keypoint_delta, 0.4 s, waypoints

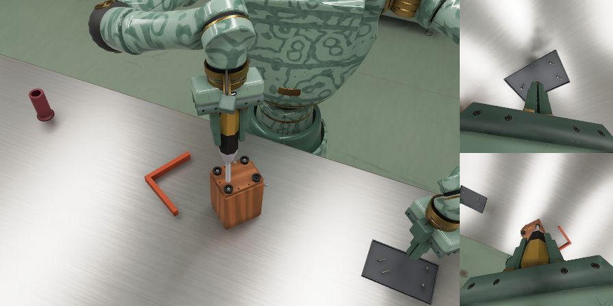R 0 608 534, 3 99 -13, -97 0 -25, 33. L 389 868 437, -13 99 -9, 36 -4 -93, 2. Base. Camera 933, 0 78 63, 100 0 0

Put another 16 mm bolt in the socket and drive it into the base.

R500499501467500491532500507 L486475545443482481463488474 B500500500
